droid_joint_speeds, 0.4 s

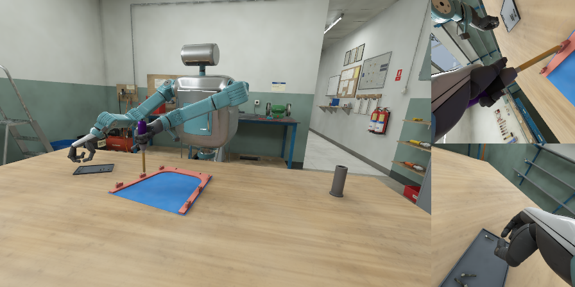R joints 54 25 -39 72 11 -71 79, 679 -279 33, 21 20 -96, 70 -71 1, 0, tips 18 37 107, 19 57 108, 6 43 74. L joints 97 20 -112 96 1 -54 27, 657 36 162, 88 32 -36, -33 94 3, 0, tips 65 -96 79, 21 -29 75, 5 -27 62. Torso joints 250. Base. Camera 1187 598 353, -89 -40 -24, -42 91 4

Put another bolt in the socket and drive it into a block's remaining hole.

[0.00, 0.00, 0.00, 0.00, 0.00, 0.00, 0.00, 1.00, 0.000, 0.000, 0.000, 0.000, 0.000, 0.000, 0.000, 0.000, 0.000, 0.00, 0.01, 0.00, 0.01, -0.01, 0.00, 0.00, 1.00, 0.000, 0.000, 0.000, 0.000, 0.000, 0.000, 0.000, 0.000, 0.000, 0.000, 0.000, 0.000, 0.000]
